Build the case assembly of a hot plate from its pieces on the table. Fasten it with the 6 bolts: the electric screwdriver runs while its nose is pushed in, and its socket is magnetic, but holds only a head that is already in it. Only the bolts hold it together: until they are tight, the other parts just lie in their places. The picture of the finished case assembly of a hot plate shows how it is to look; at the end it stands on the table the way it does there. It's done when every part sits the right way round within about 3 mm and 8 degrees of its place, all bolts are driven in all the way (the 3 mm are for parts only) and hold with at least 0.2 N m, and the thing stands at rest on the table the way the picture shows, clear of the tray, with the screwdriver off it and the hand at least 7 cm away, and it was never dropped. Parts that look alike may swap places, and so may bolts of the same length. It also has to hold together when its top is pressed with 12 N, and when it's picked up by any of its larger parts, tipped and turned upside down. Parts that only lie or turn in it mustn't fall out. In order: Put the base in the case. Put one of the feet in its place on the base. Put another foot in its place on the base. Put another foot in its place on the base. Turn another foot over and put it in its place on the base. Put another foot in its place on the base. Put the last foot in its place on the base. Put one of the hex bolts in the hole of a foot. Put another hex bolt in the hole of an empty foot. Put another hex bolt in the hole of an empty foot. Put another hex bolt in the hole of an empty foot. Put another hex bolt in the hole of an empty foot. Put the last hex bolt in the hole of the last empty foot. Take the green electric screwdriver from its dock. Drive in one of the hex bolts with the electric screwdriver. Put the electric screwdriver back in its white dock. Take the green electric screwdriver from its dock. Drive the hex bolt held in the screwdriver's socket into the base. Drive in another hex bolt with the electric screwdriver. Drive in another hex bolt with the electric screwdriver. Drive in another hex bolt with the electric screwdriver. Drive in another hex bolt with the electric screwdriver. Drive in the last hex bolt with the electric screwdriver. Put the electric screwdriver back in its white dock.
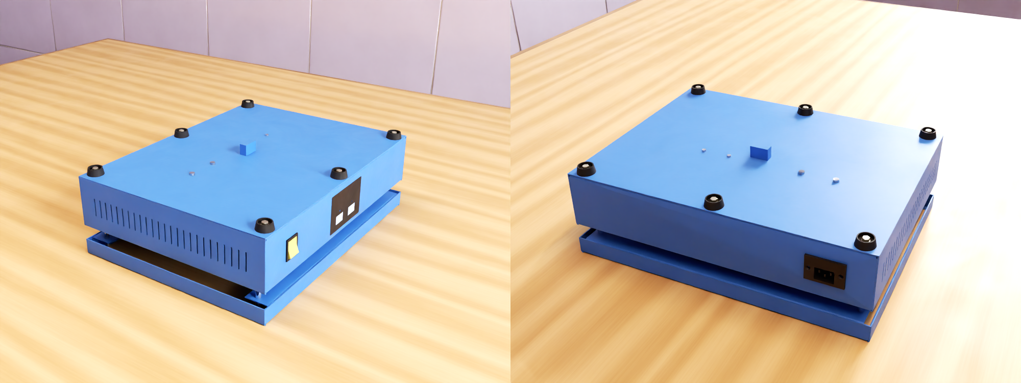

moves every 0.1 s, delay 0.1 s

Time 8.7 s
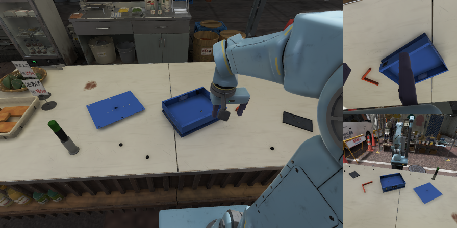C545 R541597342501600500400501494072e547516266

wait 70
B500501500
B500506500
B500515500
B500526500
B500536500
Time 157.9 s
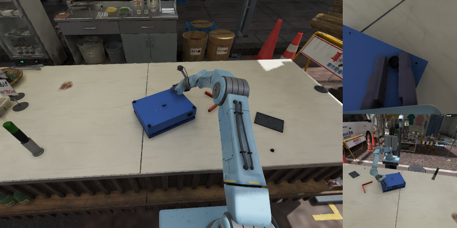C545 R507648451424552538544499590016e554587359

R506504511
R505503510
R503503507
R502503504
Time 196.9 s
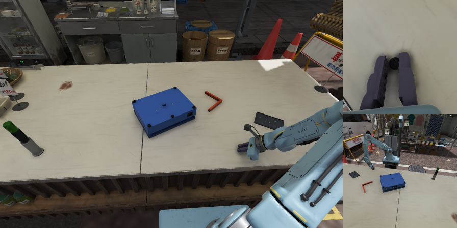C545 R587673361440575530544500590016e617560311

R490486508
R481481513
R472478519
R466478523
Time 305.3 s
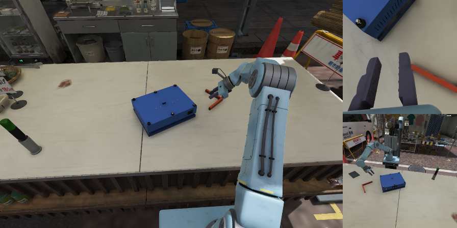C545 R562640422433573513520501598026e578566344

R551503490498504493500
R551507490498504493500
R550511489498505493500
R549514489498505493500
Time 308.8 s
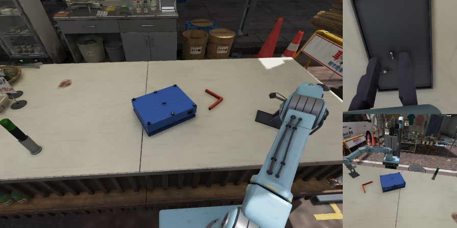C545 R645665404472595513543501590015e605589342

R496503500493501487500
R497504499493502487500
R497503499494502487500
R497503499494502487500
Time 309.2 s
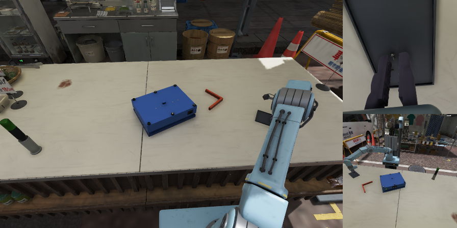C545 R643666403491600503545501589012e596585346

R498503499493502488500
R497504499493501488500
R498503498494501488500
R498502499495501490500
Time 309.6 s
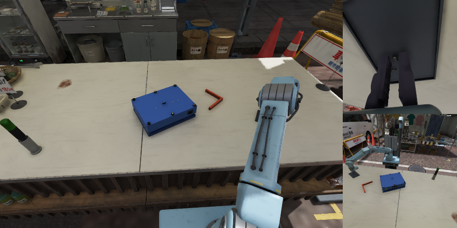C545 R642668403509599494547501588012e586585351

R499503500
R500504500
R501504500
R500505500
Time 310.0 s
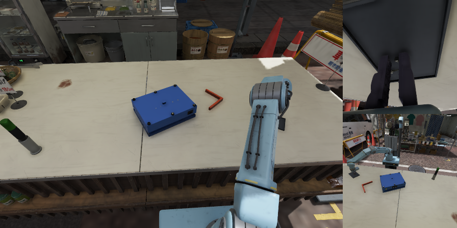C545 R642669403516598491548501588012e584587352

R500505500
hold
R500500500
hold
hold
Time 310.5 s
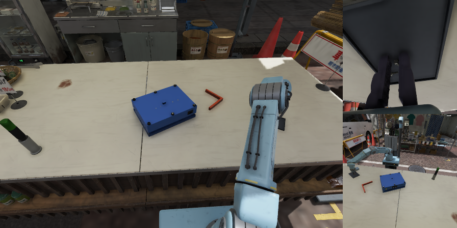C545 R642670403516598491548501588012e584587352

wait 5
R500500500500500500488
hold
hold
hold
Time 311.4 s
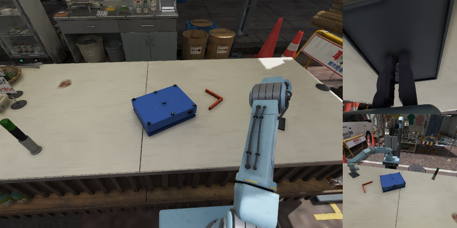C545 R642670403516598491548501588006e584587352

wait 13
R500499500
R499495500
R495491499501498501500
R486487497502496504500
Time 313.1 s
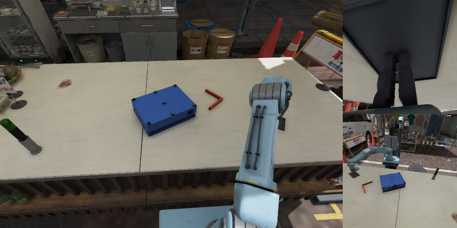C545 R642668403515598491548501588006e584585352

R475485495502493506500
R461486493503490509500
R452487492504488511500
R448486491504487512500
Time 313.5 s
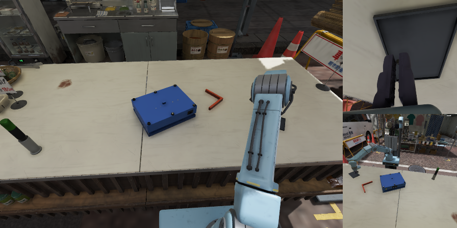C545 R628663400506600497536501593006e579570347

R448487491503487512500
R449488491503487512500
R450488490502487513500
R449487490502487513500
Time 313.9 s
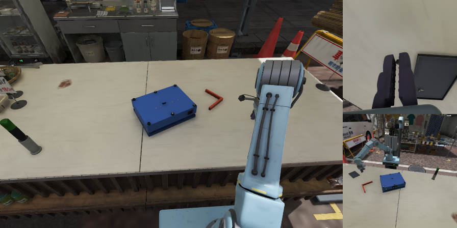C545 R606657396488599501517501599006e575558340

R448487490501486513500
R448488491500486513500
R449490492499487513500
R450491492499487513500
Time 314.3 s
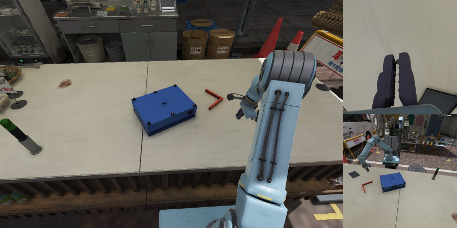C545 R583652392469595498496501600006e573552335

R450491491498486513500
R449491490498486513500
R448492489497486513500
R447493490496486513500
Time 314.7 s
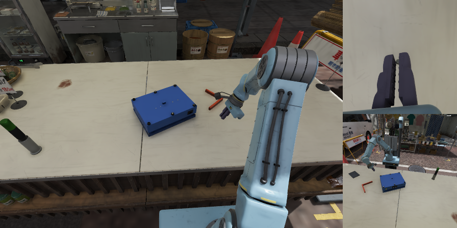C545 R561648388453588488476501597006e570550335

R446494491496486512500
R447493491496487512500
R448493491495487512500
R450494492494486511500
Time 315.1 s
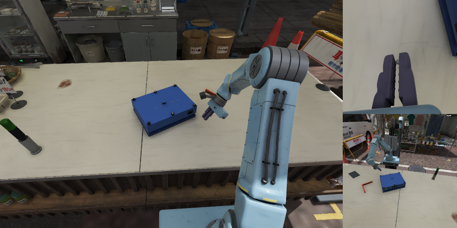C545 R538645384443577472457500590006e566552338

R450494491493486511500e491514514
R448493490493487511500
R448493490492487511500
R447492490492486510500
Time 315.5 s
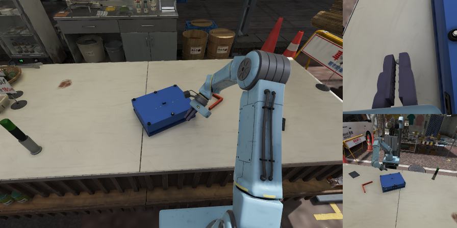C545 R516643380439563453439501579006e560559344

R448492490492486510500
R449493489491487509500
R453496490491488508500
R460500493493491506500
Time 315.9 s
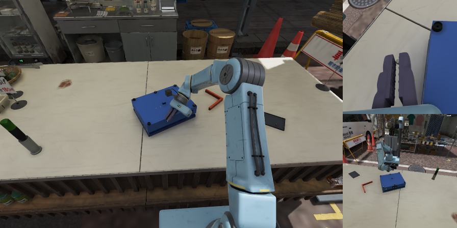C545 R494639376443548433424501565006e550569351

R470503495496494504500
R482505497
R491504499
R497502500
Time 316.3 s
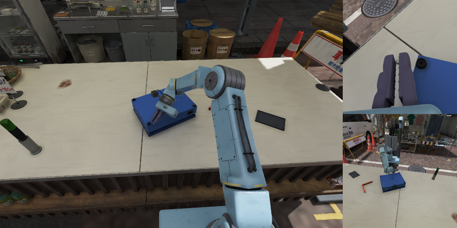C545 R482641374446541426419500559006e544574354

hold
hold
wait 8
R499500501
R497500502
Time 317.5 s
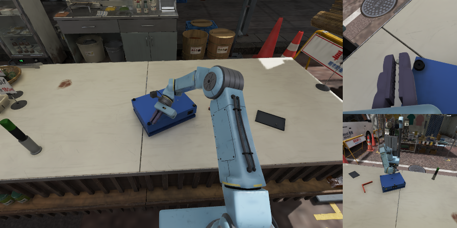C545 R482641374446542427419500559006e544574354

R493501504500499500500
R490502507
R489504508
R492505506499500500500
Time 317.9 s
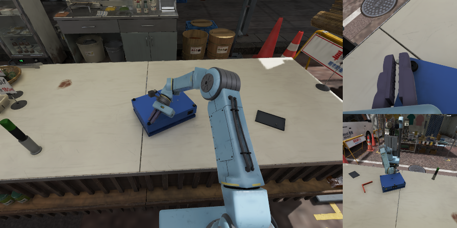C545 R479642376447542426419500558006e541577355

R495505504
R497504502500500500500
hold
hold
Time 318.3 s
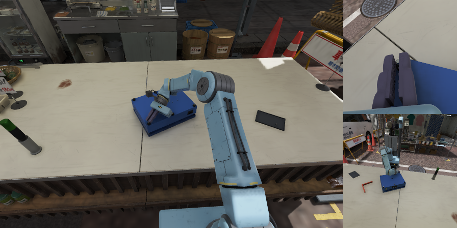C545 R477643378447541426419501558006e540580356

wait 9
R500501500
R500502500
R500504500
R500505500e501507500
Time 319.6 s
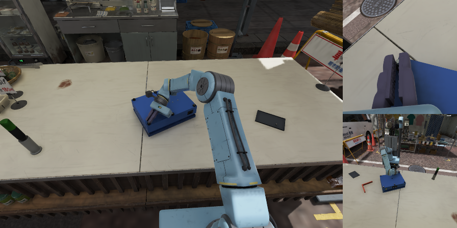C545 R477644378447541426419501558006e540580356

hold
R500501500
hold
hold
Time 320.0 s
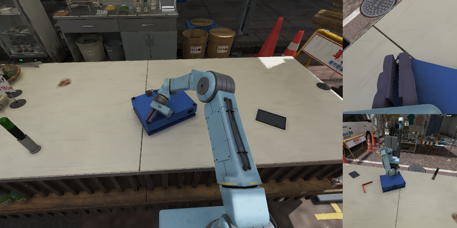C545 R477643378447541426419501558006e540580356

hold
hold
hold
hold
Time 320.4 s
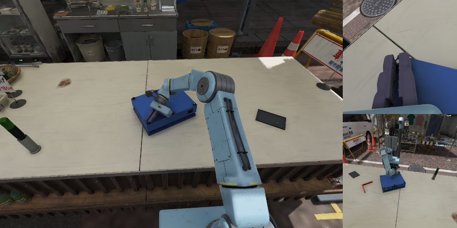C545 R477643378447541426419501558006e540580356

hold
R499500501
hold
hold
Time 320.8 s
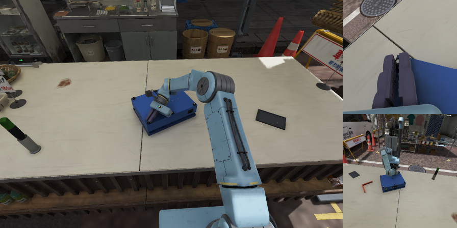C545 R476643378447541426419501558006e540580356

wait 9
R500500500500500500514
R500500500500500500505
hold
hold
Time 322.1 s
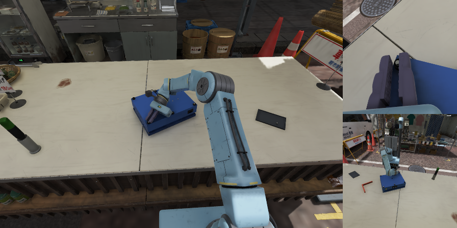C545 R476643378447541426419501558011e540580356

hold
R499499501
R498499501
R498499501
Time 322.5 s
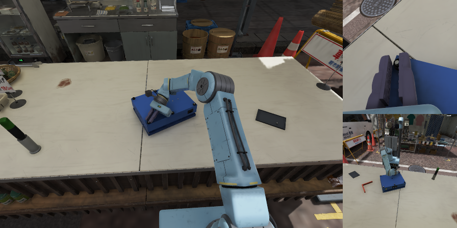C545 R476643378447541426419501558011e540580356

hold
hold
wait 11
R500499500500499500515
R500496500
